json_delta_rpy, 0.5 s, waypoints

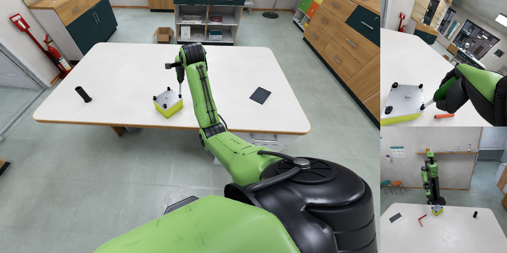R 665 -200 1021, 19 0 -98, 97 -16 18, 28, tips 15 24 124, 24 67 125, 5 67 125, -10 43 56. Base. Head -22 56. Camera 117 -27 1435, 52 -21 -83, -38 -93 0

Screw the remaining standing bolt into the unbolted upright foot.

{"arm": {"position": {"x": 19.2, "y": -2.7, "z": 14.7}, "rotation": {"roll": -0.9, "pitch": 6.0, "yaw": 1.1}, "grip": 0.13, "thumb": {"thumb_x": 3.0, "thumb_y": 32.2, "thumb_z": -11.9}, "index": {"index_x": -2.7, "index_y": -17.7, "index_z": -5.8}, "middle": {"middle_x": 0.5, "middle_y": -14.0, "middle_z": -4.9}, "ring": {"ring_x": 0.0, "ring_y": -0.4, "ring_z": 0.2}}, "head": {"pan": 0.0, "tilt": -0.2}}
